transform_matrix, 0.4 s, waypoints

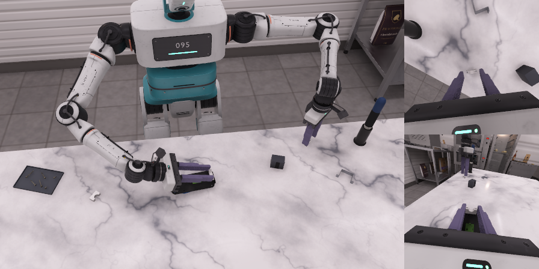R 475 37 805, -6 94 -34, 100 7 0, 34. L 367 457 794, 0 0 -100, 62 -78 0, 48. Base. Camera 1164 -101 1821, -65 11 -76, 16 99 0
right matrix: -0.025 0.998 -0.061 0.475 0.341 0.066 0.938 0.037 0.940 0.003 -0.342 0.805; gripper: 0.034
left matrix: 0.782 0.623 0.004 0.367 0.623 -0.782 0.004 0.457 0.005 0.000 -1.000 0.794; gripper: 0.048
base: 0.000 0.000 0.000

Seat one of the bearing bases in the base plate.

right matrix: -0.022 0.998 -0.058 0.475 0.344 0.063 0.937 0.037 0.939 0.001 -0.345 0.797; gripper: 0.000
left matrix: 0.782 0.624 0.004 0.366 0.624 -0.782 0.003 0.457 0.005 0.000 -1.000 0.794
